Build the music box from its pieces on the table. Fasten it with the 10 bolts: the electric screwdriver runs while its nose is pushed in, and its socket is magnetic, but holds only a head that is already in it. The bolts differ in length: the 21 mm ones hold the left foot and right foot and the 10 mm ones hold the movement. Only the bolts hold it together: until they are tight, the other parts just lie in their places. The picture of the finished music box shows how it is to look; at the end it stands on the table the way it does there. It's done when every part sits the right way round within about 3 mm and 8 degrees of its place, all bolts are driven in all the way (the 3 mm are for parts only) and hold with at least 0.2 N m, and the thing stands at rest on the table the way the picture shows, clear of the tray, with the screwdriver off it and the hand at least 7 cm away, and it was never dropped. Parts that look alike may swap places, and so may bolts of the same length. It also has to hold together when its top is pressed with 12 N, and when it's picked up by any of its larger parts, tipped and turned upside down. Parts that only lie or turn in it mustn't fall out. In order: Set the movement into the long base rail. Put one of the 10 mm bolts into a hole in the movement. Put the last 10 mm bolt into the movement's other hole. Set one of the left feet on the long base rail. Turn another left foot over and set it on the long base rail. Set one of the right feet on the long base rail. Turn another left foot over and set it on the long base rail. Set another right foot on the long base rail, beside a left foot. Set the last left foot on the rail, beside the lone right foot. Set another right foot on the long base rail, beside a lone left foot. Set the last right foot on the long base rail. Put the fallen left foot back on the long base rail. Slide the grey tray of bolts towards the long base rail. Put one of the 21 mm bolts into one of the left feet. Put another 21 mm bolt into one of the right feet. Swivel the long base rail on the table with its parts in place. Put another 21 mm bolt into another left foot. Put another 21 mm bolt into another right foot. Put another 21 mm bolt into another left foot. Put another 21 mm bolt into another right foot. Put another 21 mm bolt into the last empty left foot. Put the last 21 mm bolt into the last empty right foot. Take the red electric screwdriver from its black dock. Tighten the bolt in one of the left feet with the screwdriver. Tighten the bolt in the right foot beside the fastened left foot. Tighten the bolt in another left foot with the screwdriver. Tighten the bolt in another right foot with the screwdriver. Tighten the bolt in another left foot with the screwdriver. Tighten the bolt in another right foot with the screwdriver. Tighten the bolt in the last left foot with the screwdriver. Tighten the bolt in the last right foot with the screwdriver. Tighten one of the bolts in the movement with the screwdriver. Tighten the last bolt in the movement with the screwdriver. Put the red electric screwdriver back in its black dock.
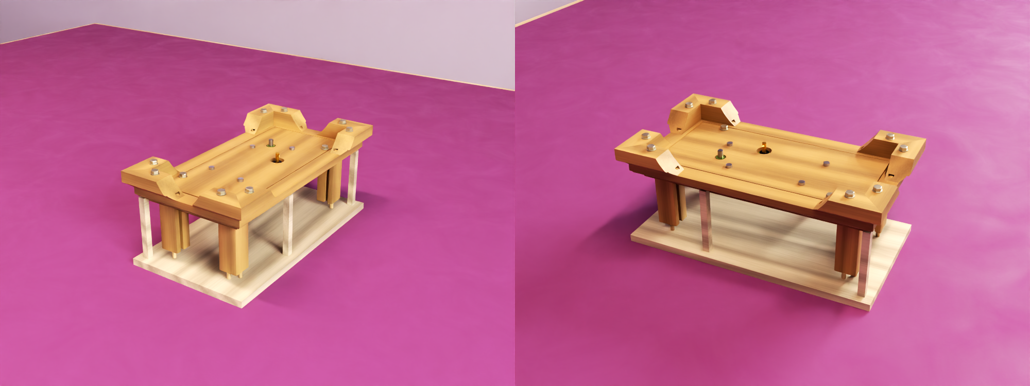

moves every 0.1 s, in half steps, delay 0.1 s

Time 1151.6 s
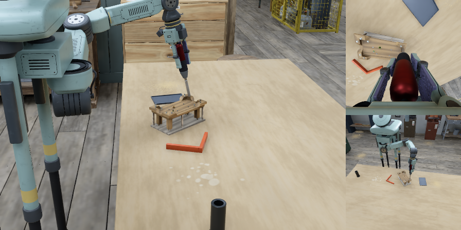C524 R506633671526596499556486582035e410592633

R467512500497500481500
R471512501496502483500
R477510502497502487500
R485506500
R494500500500500502500
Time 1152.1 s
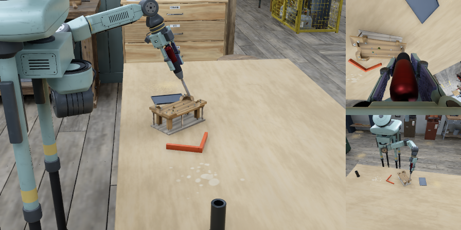C524 R499635672542591497553478582035e396599632

R496498499499500504500
R496496499
R494490499
R496480501501500504500
R508468500501500513500
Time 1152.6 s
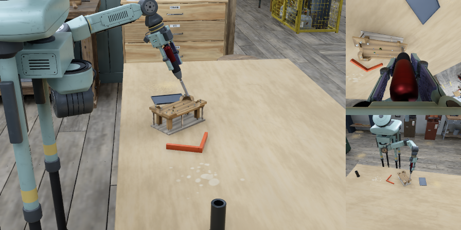C524 R498633672540592497554480582035e396597632

R523464498502500525500
R534468496504500534500
R536474497503500536500
R538482497503500538500e615476500
R537490499503500536500e614496500
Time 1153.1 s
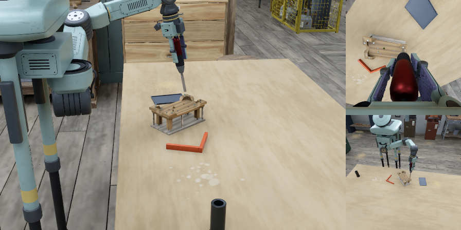C524 R506626671512599498558494582035e420587632

R529504499504500526500
R515514500503500511500
R504510499501500502500
hold
hold
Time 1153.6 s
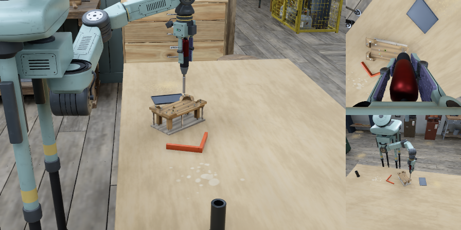C524 R510628671500600500558500581035e431587632

R500498500
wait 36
R500498500
R502498500
R502500499
R502502499
R500502500
hold
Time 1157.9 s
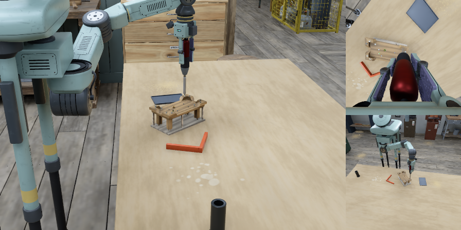C524 R510629671500600500558500581035e431588632

R498500500
hold
hold
hold
hold
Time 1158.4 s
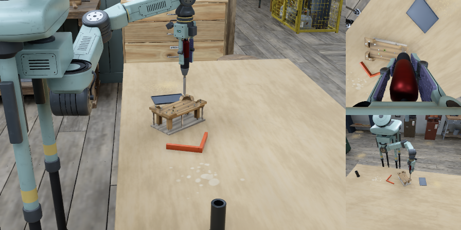C524 R510629671500600500558500581035e431588632

hold
hold
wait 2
R498502500
R498506501
R498508501
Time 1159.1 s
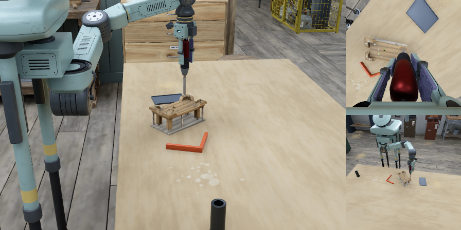C524 R510629671501600500558499581035e430588632

hold
hold
R498506500
R498506500
R500506500
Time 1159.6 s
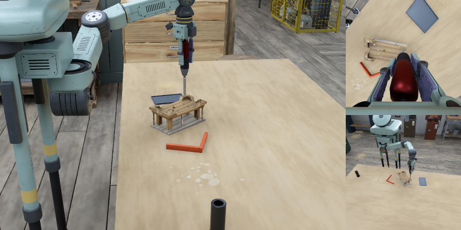C524 R510630671501600500558499581035e430588632

R500506500
R500508500
hold
hold
hold
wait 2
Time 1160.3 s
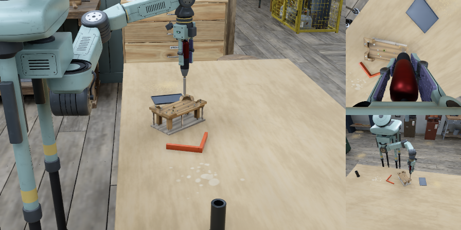C524 R510630671501600500558499581035e430588632

R498508500
hold
hold
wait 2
Re505488495
hold
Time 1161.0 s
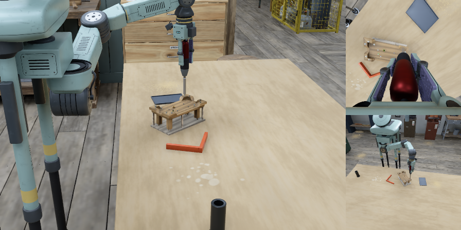C524 R510630671502600500558499581035e430587632

hold
hold
R498506500
R498502500
R500500500
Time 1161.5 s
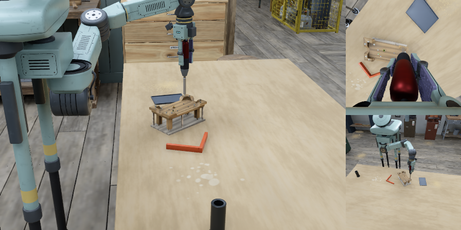C524 R510630671502600500558499581035e430586632

R500500498e510508502
R500498498
R498498500e507514506
R498496500
hold
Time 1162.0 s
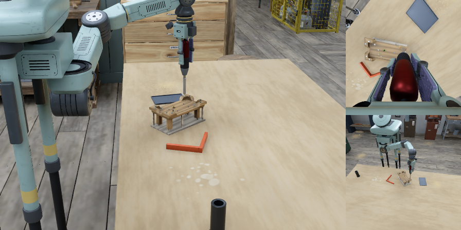C524 R510629671501600500558500581035e430589632

hold
hold
hold
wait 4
R500496500
R500494500
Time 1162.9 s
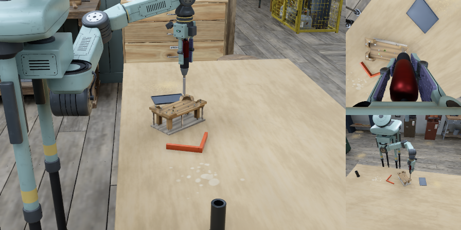C524 R510629671500600500558500581035e431589632

R500492500
hold
R500494502
hold
R500498500
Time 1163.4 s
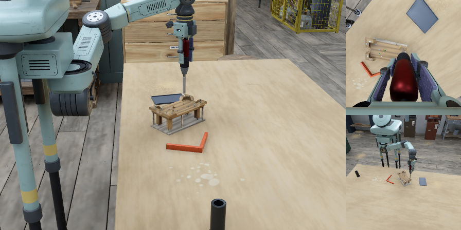C524 R510628671500600500558500581035e431588632

hold
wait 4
R500498500
R500504500
R500508500
R500510500
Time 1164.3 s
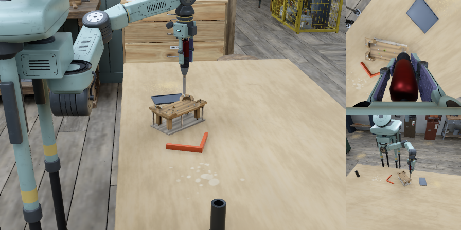C524 R510629671500600500558500581035e431589632

R498512500
R498510500
R498506500
R500504500
R500506500
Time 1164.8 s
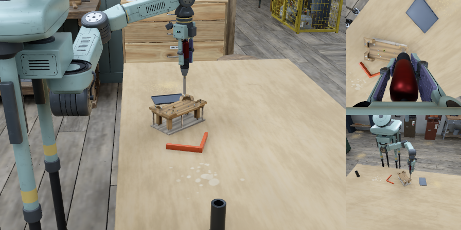C524 R510630671501600500558499582035e430589632

hold
R500508500
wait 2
R498506500
hold
R498508500
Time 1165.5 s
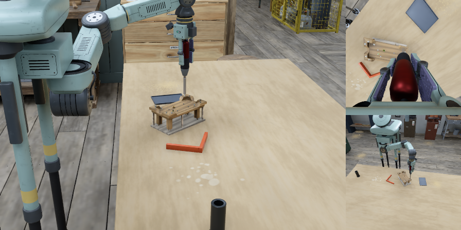C524 R510630671501600500558499581035e430589632

R498508500
hold
hold
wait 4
Re503486495
hold
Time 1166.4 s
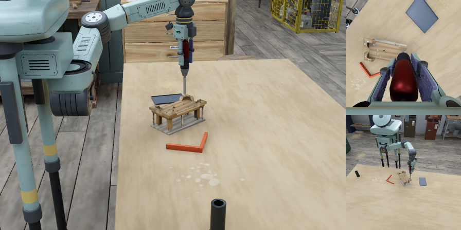C524 R510630671501600500558499581035e430588632

hold
hold
R500506500
R500502498
R500500500
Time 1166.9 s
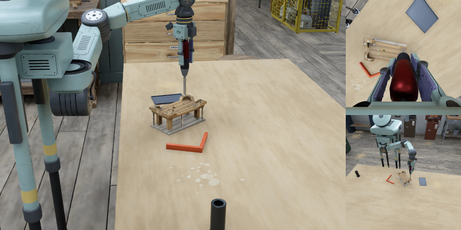C524 R510630671501600500558499581035e430587632

R500500500
R498498500
R496498499
R496498499
hold
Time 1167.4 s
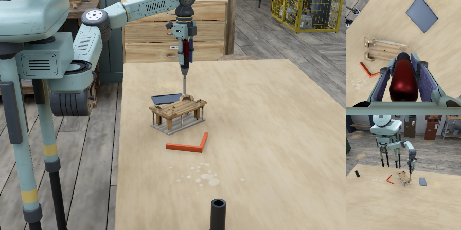C524 R510629671501600500558499581035e430587632

hold
hold
R500498500
hold
hold
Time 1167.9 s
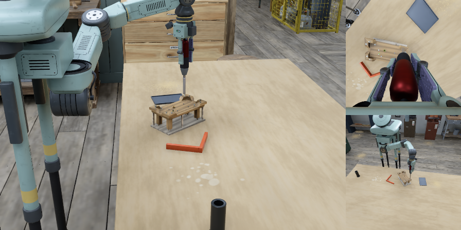C524 R510629671501600500558500581035e431587631

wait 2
R500496500
hold
R500494498
R500494498e503508503
hold
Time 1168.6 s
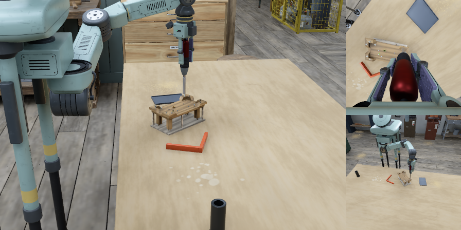C524 R510629671500600500558500581035e431587632

R500496500
hold
R500496500
hold
hold
hold
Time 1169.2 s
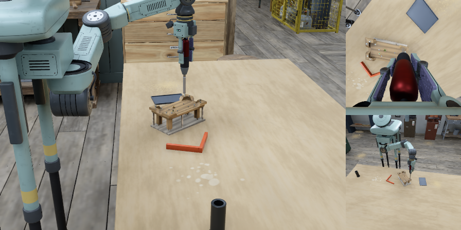C524 R510628671500600500558500581035e431588632

hold
R500502500
R500506502
R498510501
R498510500
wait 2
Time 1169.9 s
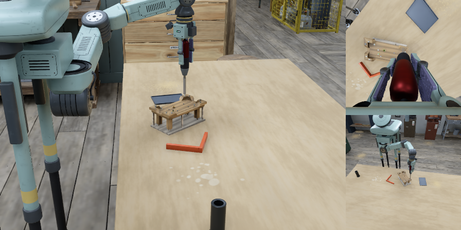C524 R510630671501600500558499581035e430588632

hold
R500508500
hold
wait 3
R498508500
hold
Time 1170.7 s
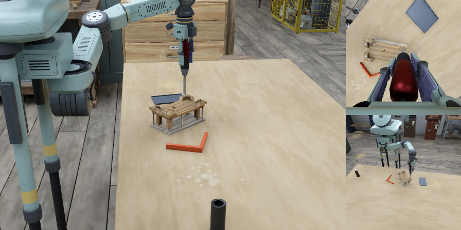C524 R510630671501600500558499581035e430588632

hold
hold
hold
hold
hold
hold
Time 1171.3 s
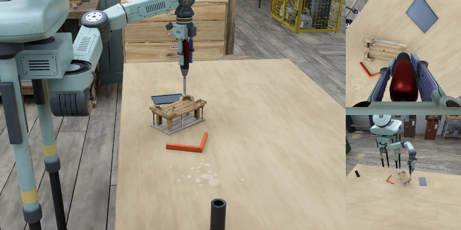C524 R510630671501600500558499581035e430588632

hold
hold
Re503486495
hold
hold
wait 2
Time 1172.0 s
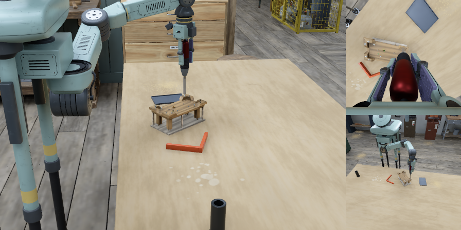C524 R510630671501600500558499581035e430586631

R500506498
R500504498e505510505
R500500498
R500500500e505516505
R500498500
hold
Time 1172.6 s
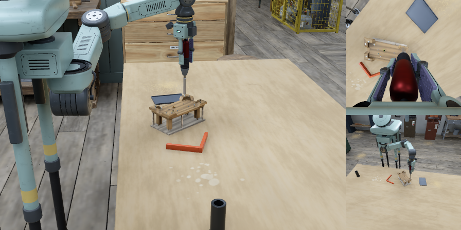C524 R510629671501600500558499581035e431589632

R500498498
hold
hold
hold
hold
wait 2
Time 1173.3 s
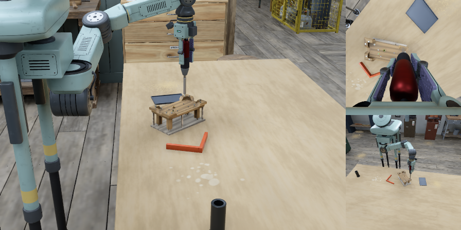C524 R510629671500600500558499581035e431589632

hold
R498498500
R498496500
R498494500
hold
hold
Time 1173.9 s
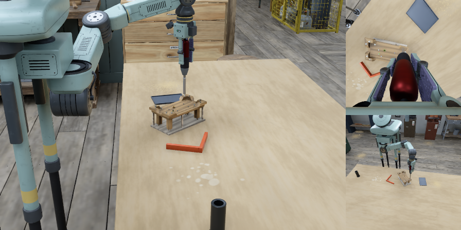C524 R510629671500600500558500581035e431588632

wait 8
R500500500
R500506500
R500510500
R500512500
hold
